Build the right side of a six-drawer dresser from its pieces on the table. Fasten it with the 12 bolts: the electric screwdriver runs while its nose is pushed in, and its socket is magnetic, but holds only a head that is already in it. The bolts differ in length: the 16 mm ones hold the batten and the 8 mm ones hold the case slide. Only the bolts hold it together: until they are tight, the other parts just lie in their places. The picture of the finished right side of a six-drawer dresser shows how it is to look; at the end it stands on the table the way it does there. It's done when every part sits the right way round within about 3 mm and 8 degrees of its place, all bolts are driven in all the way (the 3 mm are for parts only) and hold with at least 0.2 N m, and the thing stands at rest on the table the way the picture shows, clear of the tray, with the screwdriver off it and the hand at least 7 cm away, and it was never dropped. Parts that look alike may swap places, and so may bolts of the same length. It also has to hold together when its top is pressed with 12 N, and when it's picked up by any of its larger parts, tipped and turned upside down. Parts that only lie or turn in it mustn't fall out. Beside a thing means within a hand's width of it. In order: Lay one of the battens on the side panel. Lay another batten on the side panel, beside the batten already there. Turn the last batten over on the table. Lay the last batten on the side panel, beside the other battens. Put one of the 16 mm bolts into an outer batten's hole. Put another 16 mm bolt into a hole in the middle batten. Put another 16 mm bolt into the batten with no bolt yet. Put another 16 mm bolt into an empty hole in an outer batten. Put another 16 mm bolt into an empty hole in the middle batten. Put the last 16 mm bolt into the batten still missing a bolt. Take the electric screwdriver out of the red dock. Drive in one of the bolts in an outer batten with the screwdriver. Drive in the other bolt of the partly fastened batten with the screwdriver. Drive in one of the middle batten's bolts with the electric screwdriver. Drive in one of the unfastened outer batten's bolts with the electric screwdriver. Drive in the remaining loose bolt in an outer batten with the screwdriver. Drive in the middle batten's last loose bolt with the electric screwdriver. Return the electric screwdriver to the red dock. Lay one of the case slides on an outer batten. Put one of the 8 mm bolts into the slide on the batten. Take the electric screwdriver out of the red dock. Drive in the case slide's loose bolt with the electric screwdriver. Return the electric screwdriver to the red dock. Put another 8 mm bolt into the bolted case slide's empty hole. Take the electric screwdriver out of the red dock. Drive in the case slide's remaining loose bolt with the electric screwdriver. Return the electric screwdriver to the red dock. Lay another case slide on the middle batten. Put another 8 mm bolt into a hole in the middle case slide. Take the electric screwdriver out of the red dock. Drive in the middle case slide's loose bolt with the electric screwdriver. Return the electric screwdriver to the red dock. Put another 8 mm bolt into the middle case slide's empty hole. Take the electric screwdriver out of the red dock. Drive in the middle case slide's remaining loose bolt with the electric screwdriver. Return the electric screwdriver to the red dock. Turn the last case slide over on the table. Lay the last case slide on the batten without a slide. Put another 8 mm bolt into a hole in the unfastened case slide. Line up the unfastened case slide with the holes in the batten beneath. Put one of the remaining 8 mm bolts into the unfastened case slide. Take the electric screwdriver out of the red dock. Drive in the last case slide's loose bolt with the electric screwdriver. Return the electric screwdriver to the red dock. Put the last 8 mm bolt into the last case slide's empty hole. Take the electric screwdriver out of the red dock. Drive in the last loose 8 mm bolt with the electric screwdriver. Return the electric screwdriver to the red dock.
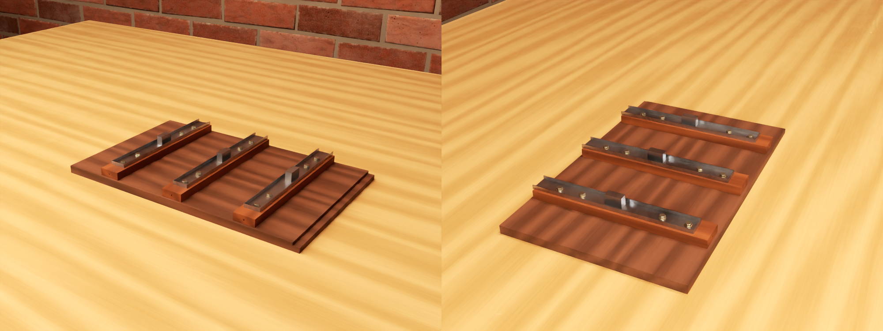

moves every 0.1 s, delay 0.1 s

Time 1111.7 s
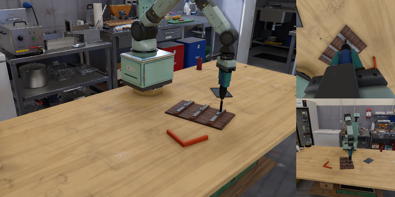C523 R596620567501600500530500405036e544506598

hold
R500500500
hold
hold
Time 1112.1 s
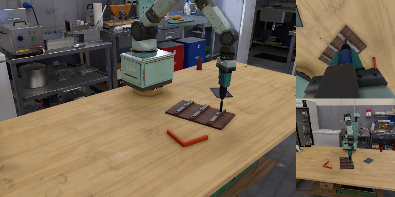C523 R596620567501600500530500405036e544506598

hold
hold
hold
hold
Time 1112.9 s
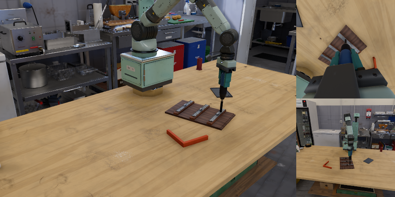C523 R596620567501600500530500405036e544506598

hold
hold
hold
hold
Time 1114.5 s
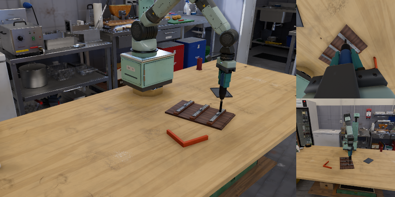C523 R596620567501600502530501404036e544506598

R500500501
hold
hold
hold
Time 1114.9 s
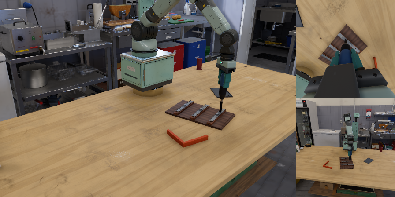C523 R596620567500600501529501404036e544506598

hold
hold
hold
hold
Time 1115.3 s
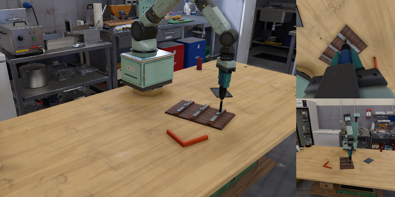C523 R596620567500600501529501404036e544506598

hold
hold
hold
R499500500
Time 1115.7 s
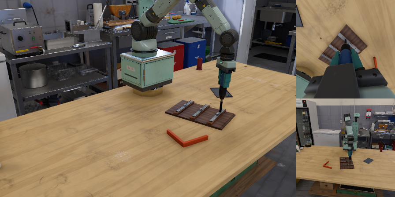C523 R596620567500600501529501404036e544506598

hold
R499500500500501500500
hold
hold
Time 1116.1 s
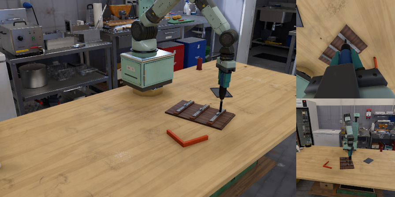C523 R595620567501600501529501404036e544506598

R500499499501500500500
hold
R500500500500500500500
hold
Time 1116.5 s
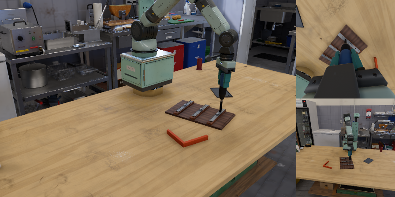C523 R595620567501600502529502404036e543506597

hold
hold
hold
hold
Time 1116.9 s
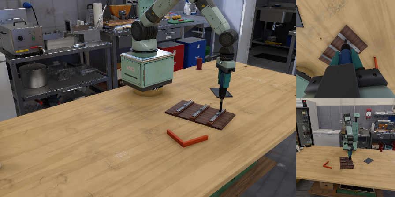C523 R595620567501600502529501404036e543506597

hold
hold
hold
hold
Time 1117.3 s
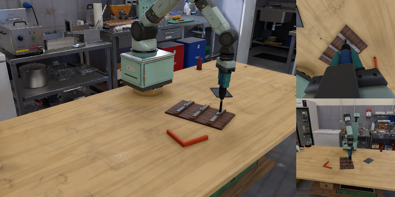C523 R595620567501600502529501404036e543506597

hold
hold
hold
hold
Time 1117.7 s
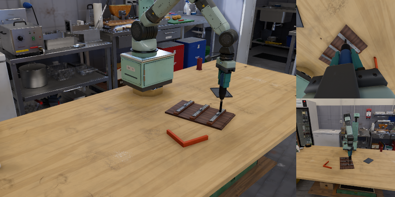C523 R595620567501600502529501404036e543506597

R500501500
R500502500
R500503500
hold
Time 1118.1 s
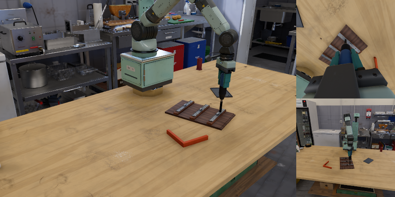C523 R595620567501600502529501404036e544506597

hold
hold
R500503500
hold
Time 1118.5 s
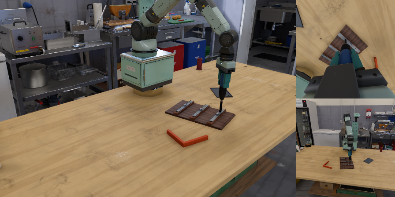C523 R595620567501600502529501404036e544506597

hold
hold
hold
R499503500
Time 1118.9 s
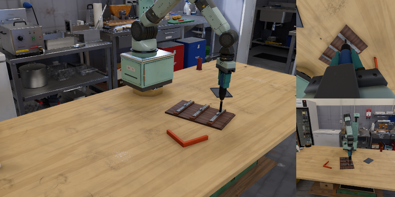C523 R595621567501600502529501404036e544507597

hold
hold
hold
hold
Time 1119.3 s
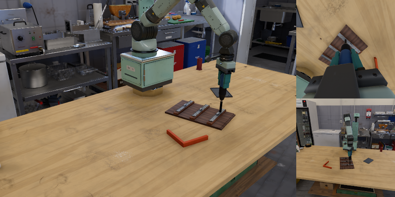C523 R595621567501600502529501404036e544507597

R500503500
hold
hold
hold
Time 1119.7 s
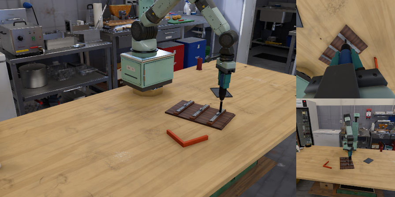C523 R595621567501600502529502404036e544507597

hold
R499503501
hold
R500503500
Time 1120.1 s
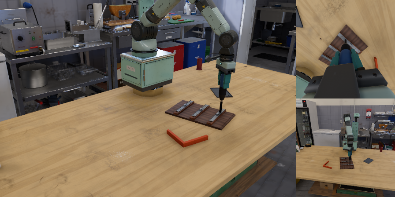C523 R595621567501600502529501404036e544507597

hold
hold
hold
hold
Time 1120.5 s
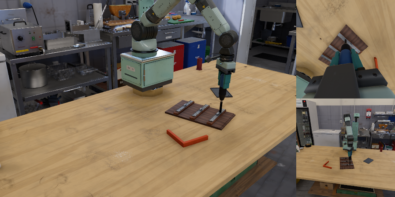C523 R595621567501600502529501404036e544507597

hold
R499503500
hold
R500503500
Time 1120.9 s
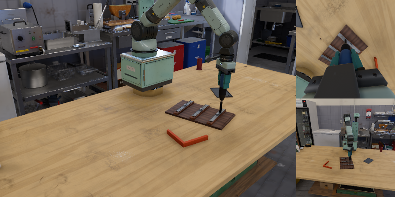C523 R595621567501600502529501404036e544507597

hold
hold
hold
hold
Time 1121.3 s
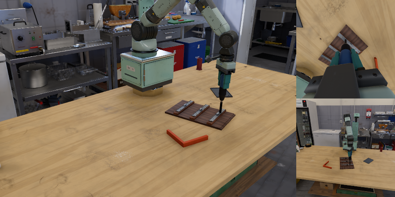C523 R595621567501600502529501404036e544507597

hold
hold
hold
hold
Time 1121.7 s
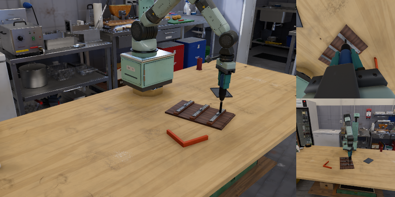C523 R595621567501600502529502404036e544507597

Re498502495
hold
R500503501499500500500
R501501506496500501500
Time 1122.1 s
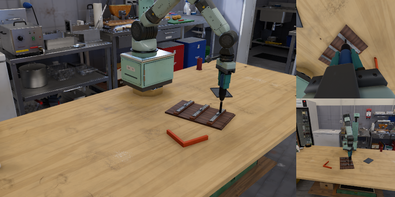C523 R595621567501600502529501404036e543507596

R502500511492500502500
R504501517488500503500
R505503520485500504500
R505504522484500504500
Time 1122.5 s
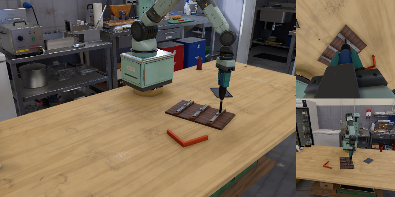C523 R597621572497599486529487405036e551503610

R504506520485499503500
R503505518487499502500
R503503513491500502500
R502500507496500501500
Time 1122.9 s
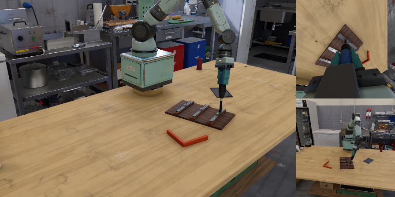C523 R598623581493593463530467411036e561504629

R500496502
hold
hold
hold
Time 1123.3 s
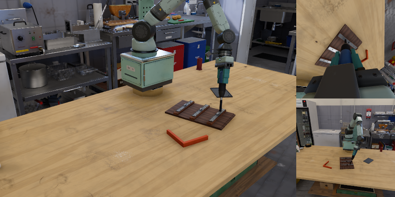C523 R598623582493592462530466411036e561503629

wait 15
R500496500
R500486500
R501476504
R502467515500498499500
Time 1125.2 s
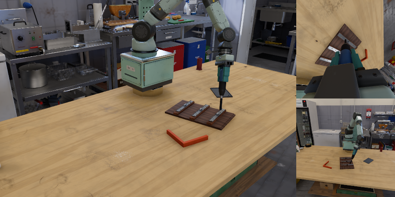C523 R599617582493592462530466411036e558500630

R503463527501496499500
R504467539502495498500
R503475546503494498500
R504480550503493498500
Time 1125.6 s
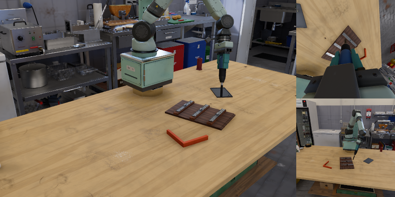C523 R600604598498593464536467412036e547490637

R504484551503493499500
R504489552503493499500
R504491555504492498500
R503493554504492499500
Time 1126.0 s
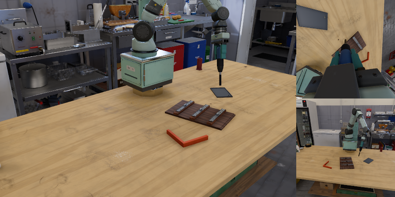C523 R601599621504595469545471416036e541486645

R503495553504492499500
R503497552504492499500
R504498551505491500500
R505499552505491500500
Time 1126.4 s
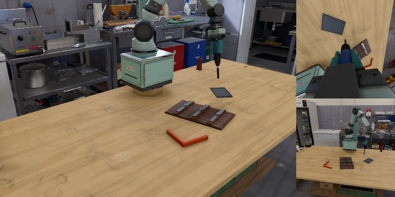C523 R603597644508597476555476420036e539484650

R505500552504492500500
R506500553504492501500
R508499553504492501500
R508499553504492501500
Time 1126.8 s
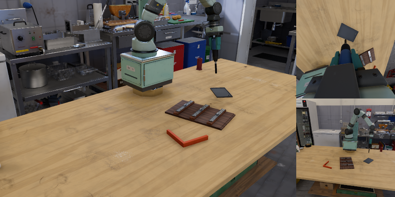C523 R605597666510598483565481426036e542486655

R507499555504493501500
R504499553503493501500
R503499552503493501500
R504499553503493501500
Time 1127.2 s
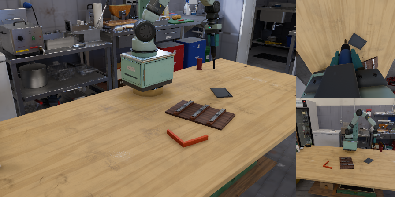C523 R608598690509599489573486433036e547490662

R506498554503494502500
R504498553503494502500
R502498553503494502500
R501498553502494501500
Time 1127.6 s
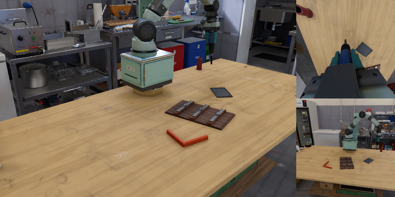C523 R609597713507600494579491439036e553496670

R501499553502494501500
R499500553502495502500
R497501553502495502500
R495500551502495502500
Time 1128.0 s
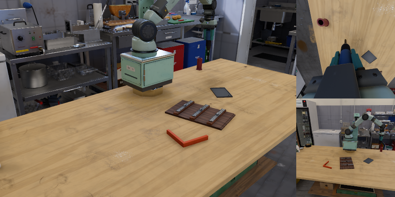C523 R609597736505600497584494446036e558505682

R493500552502495502500
R492500550501495502500
R492500546501496501500
R493502540501496501500
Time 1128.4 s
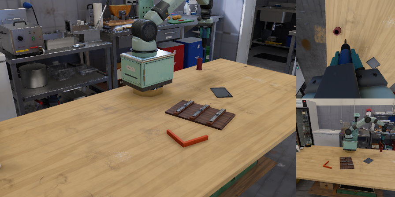C523 R605598758502600499587498452036e559515695

R495505531501497501500
R496509519
R497509510
hold
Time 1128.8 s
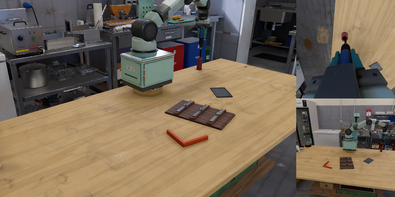C523 R604601767501600499589499454036e560522701

hold
hold
R500499500
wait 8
R501504501501499500500
R501513502
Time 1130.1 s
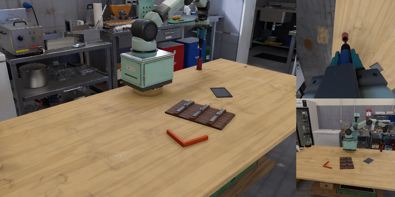C523 R604602768501600500589499454036e560523701

R501521502
R501525502500500501500
R501527501
R501527500
